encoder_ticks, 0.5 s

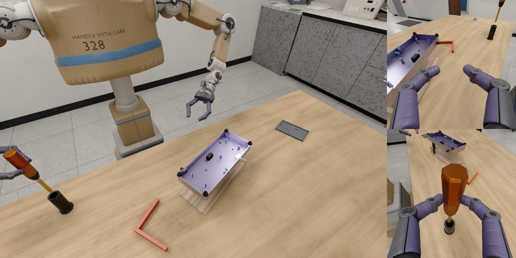R joints 14 78 -26 90 -49 42 124, 371 -374 272, 33 80 -50, 93 -38 0, 22, tips 0 -19 145, 0 20 146. L joints 21 71 -80 109 17 17 134, 337 219 191, 55 -78 -31, -82 -57 0, 39, tips 0 28 146, 0 -27 146. Torso joints 606. Base. Camera 911 -98 717, -65 35 -68, 49 87 -2
2209,2939,1755,3070,1495,2528,3457,22,0,-19,145,0,20,146,2286,2851,1135,3290,2238,2239,3577,39,0,28,146,0,-27,146,606,0,0,2048

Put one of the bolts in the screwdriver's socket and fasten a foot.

2204,2941,1760,3078,1499,2524,3464,7,0,8,132,0,-20,123,2284,2851,1135,3285,2241,2246,3580,39,0,28,146,0,-27,146,606,0,71,2048
